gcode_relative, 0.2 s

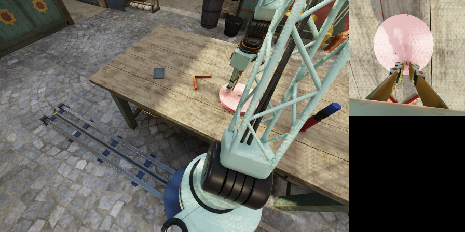R 378 -420 83, -1 0 -100, -28 96 0, 17. Base. Camera 41 174 664, 48 -29 -83, -51 -86 0

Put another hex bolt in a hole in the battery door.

G91 G1 X0.4 Y-0.5 Z5.3 A-0.1 B0.0 C-11.8 S15.5
